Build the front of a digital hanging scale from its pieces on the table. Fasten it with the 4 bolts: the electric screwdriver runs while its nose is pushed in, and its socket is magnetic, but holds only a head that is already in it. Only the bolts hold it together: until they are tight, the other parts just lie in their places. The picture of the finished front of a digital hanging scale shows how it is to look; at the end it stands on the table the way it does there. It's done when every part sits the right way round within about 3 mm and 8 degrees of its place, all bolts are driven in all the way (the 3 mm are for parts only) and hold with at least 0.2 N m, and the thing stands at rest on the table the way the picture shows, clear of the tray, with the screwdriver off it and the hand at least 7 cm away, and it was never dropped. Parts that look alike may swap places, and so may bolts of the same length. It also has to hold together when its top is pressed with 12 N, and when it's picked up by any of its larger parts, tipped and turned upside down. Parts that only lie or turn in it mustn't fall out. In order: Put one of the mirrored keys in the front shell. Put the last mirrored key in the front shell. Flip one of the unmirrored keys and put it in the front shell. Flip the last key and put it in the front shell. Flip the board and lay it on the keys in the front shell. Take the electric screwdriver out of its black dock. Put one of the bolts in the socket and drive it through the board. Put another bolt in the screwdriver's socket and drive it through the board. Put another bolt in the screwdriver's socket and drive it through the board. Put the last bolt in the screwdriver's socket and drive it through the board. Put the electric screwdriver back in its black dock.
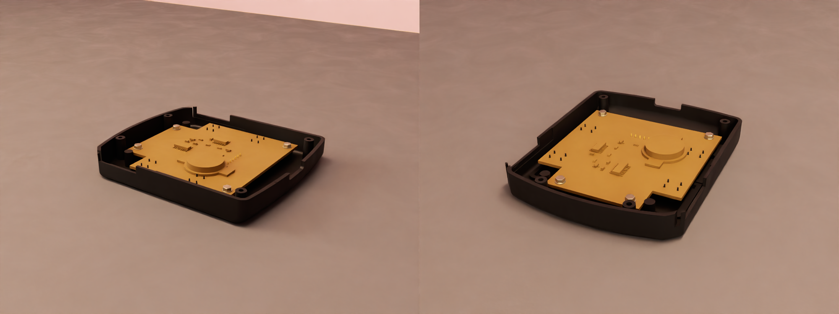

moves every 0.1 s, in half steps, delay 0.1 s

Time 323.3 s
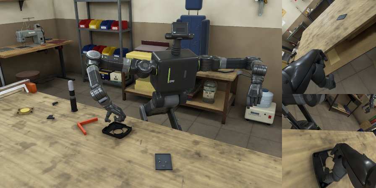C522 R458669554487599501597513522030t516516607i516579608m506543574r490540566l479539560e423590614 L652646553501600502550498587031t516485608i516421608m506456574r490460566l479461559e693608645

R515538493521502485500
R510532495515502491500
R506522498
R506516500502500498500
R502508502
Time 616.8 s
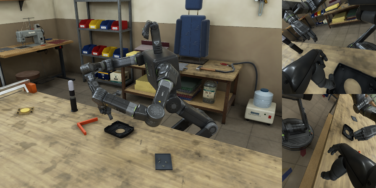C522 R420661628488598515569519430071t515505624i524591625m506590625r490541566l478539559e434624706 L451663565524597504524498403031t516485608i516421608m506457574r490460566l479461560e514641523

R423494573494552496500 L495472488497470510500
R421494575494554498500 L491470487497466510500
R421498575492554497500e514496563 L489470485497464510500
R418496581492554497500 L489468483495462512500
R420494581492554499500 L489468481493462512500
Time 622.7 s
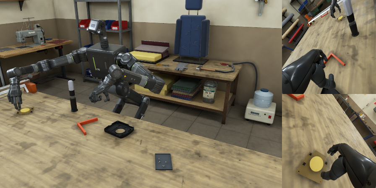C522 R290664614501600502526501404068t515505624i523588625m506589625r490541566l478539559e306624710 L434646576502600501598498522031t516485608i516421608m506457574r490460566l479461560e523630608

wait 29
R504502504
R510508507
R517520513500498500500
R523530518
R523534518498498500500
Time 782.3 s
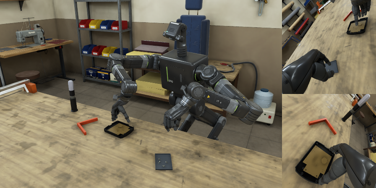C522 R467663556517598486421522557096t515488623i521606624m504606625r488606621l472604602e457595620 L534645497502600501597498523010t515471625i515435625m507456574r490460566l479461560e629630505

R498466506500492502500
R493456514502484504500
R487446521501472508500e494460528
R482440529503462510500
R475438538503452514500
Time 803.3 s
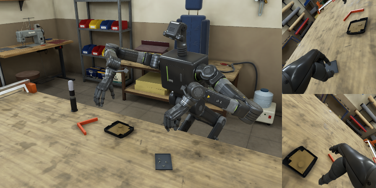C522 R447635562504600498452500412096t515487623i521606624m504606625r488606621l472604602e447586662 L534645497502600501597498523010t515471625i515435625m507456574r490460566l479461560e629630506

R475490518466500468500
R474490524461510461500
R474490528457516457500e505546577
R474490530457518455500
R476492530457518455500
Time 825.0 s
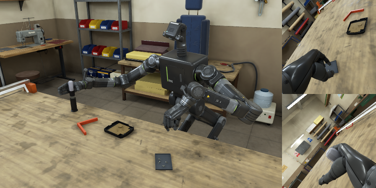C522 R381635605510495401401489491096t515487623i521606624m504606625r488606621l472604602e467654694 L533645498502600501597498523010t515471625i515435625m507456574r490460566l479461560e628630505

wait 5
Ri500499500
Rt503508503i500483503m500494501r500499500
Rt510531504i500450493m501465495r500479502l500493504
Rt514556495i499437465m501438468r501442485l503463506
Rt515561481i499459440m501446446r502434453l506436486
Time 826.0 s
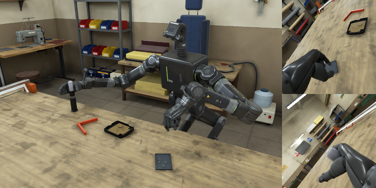C522 R381635605510496401401489491074t519498626i522581627m504593625r488600622l472603603e467653694 L533645498502600501597498523010t515471625i515435625m507456574r490460566l479461560e628630505

Rt509545477m501475449r502459440l506443454
Rt505522484m500495475r501490457l500474449
Rt499511490i500503488r500502483
Rt500508492i500503488m500500492r500503487l501504485
Ri500505489m500500491r500504486l500505484
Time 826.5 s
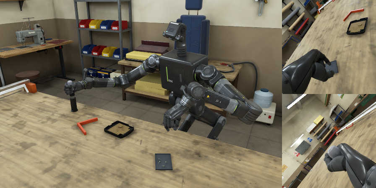C522 R381635605510496401401489490000t534560606i521539574m505539574r490535571l477533569e467653693 L533645498502600501597498523010t515471625i515435625m507456574r490460566l479461560e628630505

Rt501506495i500504487m500501490r501504485l502505484
Rt501505495i500506488m500501489r500505484l502505483
Rt500505496i500505486m500501488r500506484l501506482
Rt500506497i500506485m500502487r500507483l500509481
Rt500506497i501507486m500502486r500507482l500509480
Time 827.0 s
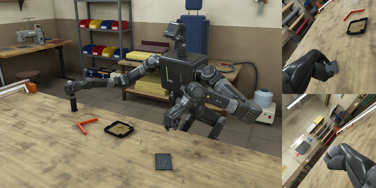C522 R381635605510496401401489491000t534563601i520539572m505539573r490534570l477533568e467654693 L533645498502600501597498523010t515471625i515435625m507456574r490460566l479461560e628630505

Rt500506497i501507485m500503486r500508481
Rt500507497m500503485l501509479
Ri500507485m500503484r499509482
Rt500507496i500507484m500504483r499508481l501510480
R504496500t499508496r500508480l500510479
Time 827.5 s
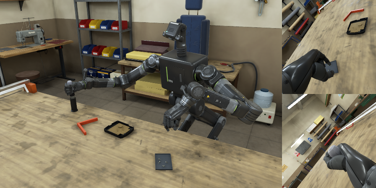C522 R381635605510496401401488490000t535564603i520539572m505538572r491534569l478532568e467654693 L533645498502600501597498523010t515471625i515435625m507456574r490460566l479461560e628630505

R504494500r500508481
R506488498t499508495i500507484m500504483l501509478
R506482498r499508480
R506470498t499509494i500507483l501510477
R506458498t499509494m500504482
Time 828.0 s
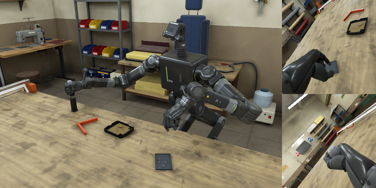C522 R381634605511495401401488490000t535564603i520539571m506538572r491533569l479531567e467654693 L533645498502600501597498523010t515471625i515435625m507456574r490460566l479461560e629630505

R504444500i500507483r500509479
R502434500t499509494
R502426498i500506482m500504481l500511477
R502420498t499509493r499509478
R504420500l500511477e478428531
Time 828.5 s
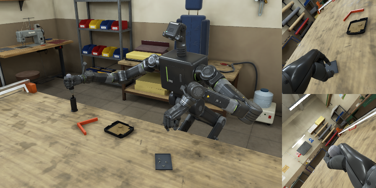C522 R382621604511495401401488490000t535564603i520538571m506537571r491532568l479530567e463646697 L533645498502600501597498523010t515471625i515435625m507456574r490460566l479461560e629630505

R506422502t498509493i500507482m499504481r499509478
R506438504t498509494
R504452504i500507481
R502470504
hold
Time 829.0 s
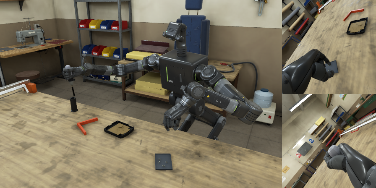C522 R382607604510495401401489491000t535565602i520538570m505536571r491532568l480529566e460634701 L533645498502600501597498523010t515471625i515435625m507456574r490460566l479461560e629630505

Ri500507481
Rm499505481
hold
R504494502502500500500
hold
R502496500l499511478
Rt497509495m500505480
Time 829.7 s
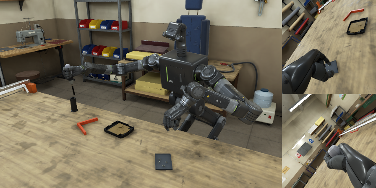C522 R382607605510495401401489491000t535565602i520538570m505536571r491532568l480529566e459632702 L533645498502600501597498523010t515471625i515435625m507456574r490460566l479461560e628630505

hold
Rl499511478
Lt500504501i499495502
Lt500515502i499482503
Lt499530501i499469500
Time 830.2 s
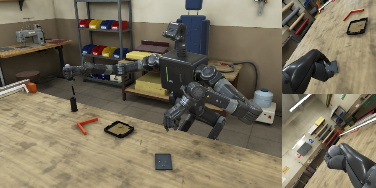C522 R382607604510495401401489491000t534565603i520538570m506536570r491531568l479529566e459633702 L533645498502600501597498523012t515471625i515434626m507456574r490460566l479461560e628630505

Lt500535498i501468497
Rl499511478 Lt500526496i501478496
Rt498510494
hold
Rt498510493
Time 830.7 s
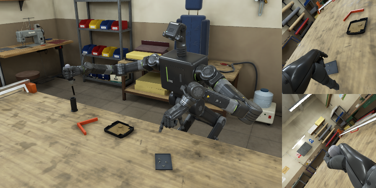C522 R382607604510495401401489491000t534565603i520538570m506536570r491531568l479529566e459633702 L533645498502600501597498523071t515511623i515395624m507456574r490460566l479461560e628630505

hold
Rm499505481
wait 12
Rt499510493l498511478
hold
hold
Rl499511478
Rt498510493 L502500498500498500500t500491501i500504501
L504504494500492500500t500485502i500509502
L505508488500484500500t500485499i500512501
L505514478500474500500t500488493i500513496
L504520470500464500500t501488485i500511492
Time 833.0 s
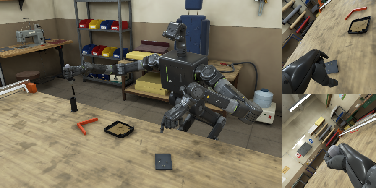C522 R382607604510495401401489491000t535565602i520538570m505536570r491531568l479529566e459633702 L534646497502600501596498528053t515498624i515404626m507456574r490460566l479461560e629630505

Rt497510493 L503528460500454500500t501490485i500511485
L501532456500446500500t501491489i501511486
L501536452498442500500t501488495i501510491
L501534452498442500500t501490498i501510497
Rl499512478 L503534452498440500500t501490500i501511500
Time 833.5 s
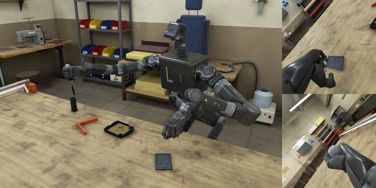C522 R382607604510495401401489491000t535565602i520538570m505536570r491531568l479529566e459633702 L534652489502600502582498558028t516482607i516423609m507456574r490460566l479461560e627633506

L501532456498442500500i502512500
L501532456498442500500i501505500
L499532458498446500500t500496500i500505500
L501530460500452500500t500503499i500502499
L502526466500460500500t500502498i501506498m500500498r500500499l500499498
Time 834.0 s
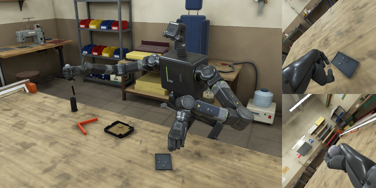C522 R382607604510495401401489491000t535565602i520538570m505536570r491531568l479529566e459633702 L534661476500600502541498591008t517469607i518438608m507456574r490460566l479461560e619640506

L502516474500472500500t500498498i501507497m500500497r500500497l500500497
L501510486498482500500t500495498i501506497m500500497
Lt501495499i501504499m500500497r500500497l500500497
L502500498t501496499i500501500m500500497r500500497
Lt500500502i499494503m500500502r500500502l500500503
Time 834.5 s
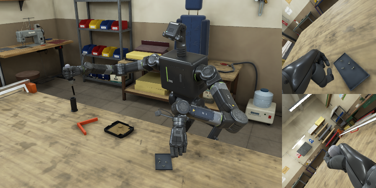C522 R382607604510495401401489491000t535565602i520538570m505536570r491531568l479529566e459633702 L533666471500600501520499598000t518467604i519446605m507456570r490460563l479461557e614643506

Lm500500502r500501503l500499503
Rr498510478 Ll500500503
Lm500500502r500500502
Rm500505481
Rr499510478
Lm499500501
hold
Lm500500501
hold
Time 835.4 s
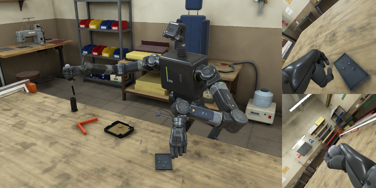C522 R382607604510495401401489491000t535565602i520538570m506536570r491531568l479529566e459633702 L533666471500600501520499598004t518466606i518440608m506456574r490460566l479461559e613643506

hold
hold
hold
hold
Rt498509494
Rl499511478
hold
hold
Rt499509494
Rr500510478
Ri499507481m499505481
hold
hold
hold
Ri500507481r499510478
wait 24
Rr498510478
hold
hold
hold
Ri501507481r499510478
Rm500505481
hold
Ri500507481
hold
hold
hold
hold
Rm499505481r499510478
hold
hold
hold
Rt499509494
hold
hold
hold
hold
Ri499507481
hold
Rt498509494
hold
Ri500507481
hold
Rr500510478
hold
hold
hold
hold
Rr499510478
hold
hold
hold
hold
hold
hold
hold
hold
hold
hold
hold
hold
hold
hold
hold
hold
Rt498509495
Rr498510478
hold
Rm500505481
hold
hold
Rt498510493r499510478
hold
hold
hold
hold
Rm499505481
hold
Rt498510493
hold
hold
hold
Ri501507481
Rr500510478
hold
Ri500507481
hold
Rt498510493
Rr499510478
hold
hold
hold
hold
hold
hold
hold
hold
hold
hold
hold
hold
Rr498510478
hold
Ri499507481
hold
hold
Ri500507481
Rr499510478
hold
hold
hold
hold
hold
hold
hold
hold
hold
Rr500510478
Rm500505481
hold
hold
hold
hold
Rr499510478
hold
hold
hold
hold
hold
hold
Ri501507481
hold
Rm499505482
Ri500507481
hold
hold
Rr498510478
hold
hold
hold
L500500504500496504500
L497502510499492510500
Rt498509494r499510478 L489506517501484518500
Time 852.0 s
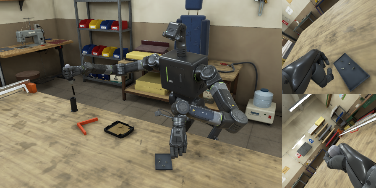C522 R382607604510495401401489491000t536565602i520537570m505536570r491531567l479529566e459633702 L533666471499600501519499598004t518467606i518440608m506456574r490460566l479461559e613643506

L480508523500476526500
L472514530502468534500
L469520538501464540500e494540524
L473524538503466538500
L478524533504470534500
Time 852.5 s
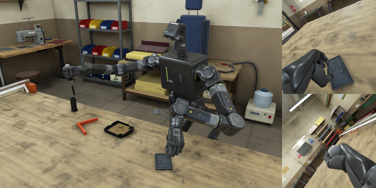C522 R382607604510495401401489491000t536565602i520537570m505536570r491531567l479529566e459633702 L527669478474596499496500600004t518467606i518440608m506456574r490460566l479461559e613650510

L485520521504476524500
L489516513503484516500
L496508506501492508500
L500502502500498504500
hold
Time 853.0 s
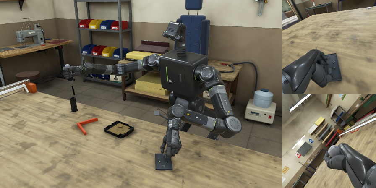C522 R382607604510495401401489491000t536565602i520537570m505536570r491531567l479529566e459633702 L523673482459591496482496598004t518467606i518440608m506456574r490460566l479461559e611657515

Ri499507481
hold
hold
Ri500507481
hold
Rr500510478
hold
hold
Rm499505481
hold
hold
Rr499510478
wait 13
Rm500505482
Rr498510478
Ri501507481l499512479
hold
hold
Ri500507481
Rt499509494r499510478
L502500500
L498502500
L496508500
Rt498509494 L492512497
L492518497
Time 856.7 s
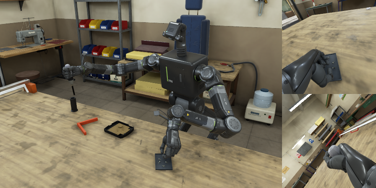C522 R382607604510495401401489491000t536565602i520537570m506536570r491531567l479529566e459633702 L522674482459591496482496598004t518467606i518440608m506456574r490460566l479461559e611657515

L490518495
L492518495
Rl498511479 L496510496
Rm499505481 L500506498
hold
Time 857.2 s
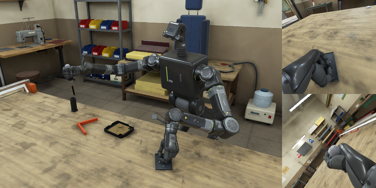C522 R382607604510495401401489491000t536565602i520537570m506536570r491531567l479529566e459633702 L520678481459591496482496598004t518467606i518440608m506456574r490460566l479461559e609659516

hold
hold
Rl499512479
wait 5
Rt497509494r499510478 L502500500
L504502500
Rm499505482 L504504500
L504504498
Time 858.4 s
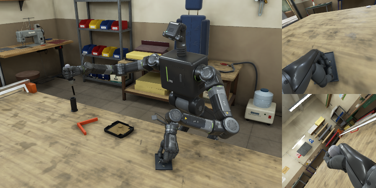C522 R382607604510495401401489491000t535565602i520537570m505536570r491531567l479529566e459633702 L520679481459591496482496598004t518467606i518440608m506456574r490460566l479461559e609659516

Rt498509494i499507481 L502502498
L502502498
L502502500
Ri500507481
L502498500i499499501
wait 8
Rt499509494r500510478
hold
L504500502
L502502502t500495500i501504500
Rm500505482 L502504500
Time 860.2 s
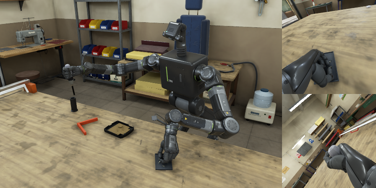C522 R382607604510495401401489491000t536565602i520537570m505536570r491531567l479529566e459633702 L520680481459591496482496598004t518467606i518440608m506456574r490460566l479461559e610659516

Li501505500
Ri501507481r499510478 Li500504500
Rt498509494 Li500504500
Lt499499500i500504500
Lt499497501
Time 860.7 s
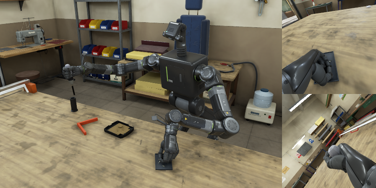C522 R382607605510495401401489491000t536565602i520537570m506536570r491531567l479529566e459633702 L520680481459591496482496598000t518461606i519446607m506456574r490460566l479461559e610659516

Ri500507481 Lt500501500i500499500
Lt500500499i500501499m500500499r500499499l500500499
Lm500500497r500499498l500500498
Lt500499500r500500497
Lm500500497r500500497l500499498
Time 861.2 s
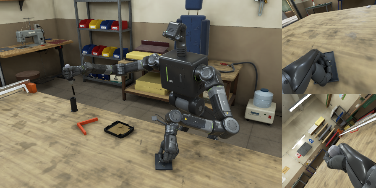C522 R382607604510495401401489491000t536565602i520537570m506536570r491531567l479529566e459633702 L520680481459591496482496598000t518462605i519448607m507456573r490459565l479461558e610659516

Rm499505482
Rr498510478l499511478 Lm500500498
Ll500500499
hold
hold
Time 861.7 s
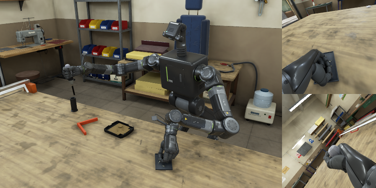C522 R382607604510495401401489491000t536565602i520537570m505536570r491531567l479529566e459633702 L520680481459591496482496598000t518461606i519448607m507456569r490459562l479460556e610659516

hold
hold
hold
hold
Rr499510478
hold
hold
hold
Ri499507482
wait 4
Rl499512479
hold
Ri500507481
hold
hold
hold
Rt497509495
hold
Rr500510478
hold
Lt500497499i501503499
Rt498509493i501507482l498511479 L502500500t500495498i501505498m500500498r500499498l500499499
L502496500m500500497r500500497l500499498
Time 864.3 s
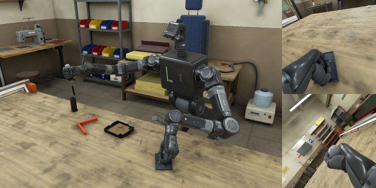C522 R382607604510495401401489491000t535565603i520537570m505536570r491531567l479529566e459633702 L520680481459591496482496598000t518461606i519448607m507456569r490459562l479460556e610659516

L504488500m500500497r500500497
Rr499510478 L508482503m500500497r500499497l500499498
Rl499512479 L514474503i501505497m500500497l500499498
L516472503m500499498r500499498l500499498
L516474501m500499498r499499498
